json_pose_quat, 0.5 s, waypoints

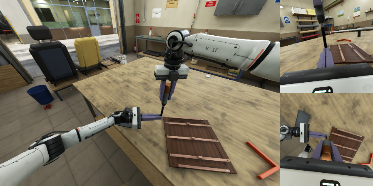R 533 -39 1018, 0 0 -100, 24 -97 0, 30. L 529 -31 860, 25 -97 -3, -97 -25 0, 2. Base. Camera 155 17 1334, 77 15 -62, 20 -98 0
{"right": {"position": [0.533, -0.039, 1.018], "rotation": [0.001, 0.992, 0.123, 0.000], "gripper": 0.030}, "left": {"position": [0.529, -0.031, 0.860], "rotation": [0.427, 0.567, -0.440, 0.550], "gripper": 0.002}, "base": [0.000, 0.000, 0.000]}

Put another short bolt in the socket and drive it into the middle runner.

{"right": {"position": [0.533, -0.039, 1.019], "rotation": [0.000, 0.992, 0.123, 0.000], "gripper": 0.000}, "left": {"position": [0.528, -0.031, 0.859], "rotation": [0.427, 0.566, -0.440, 0.551], "gripper": 0.017}}
